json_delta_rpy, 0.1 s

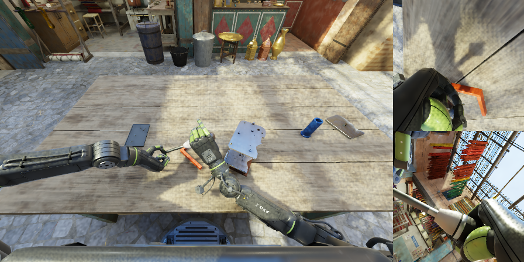R 438 8 170, 96 24 -13, -2 53 84, 0, tips 15 43 122, 21 49 125, 4 45 121, -12 47 122, -27 89 109. L 400 123 91, 80 -51 -32, 55 39 74, 0, tips 18 -39 106, 19 -52 108, 7 -45 63, -10 -43 56, -22 -41 51. Base. Head 0 50. Camera 98 1 581, 64 0 -77, 0 -100 0

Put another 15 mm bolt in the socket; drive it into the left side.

{"left": {"position": {"x": -0.7, "y": 0.0, "z": -0.1}}}
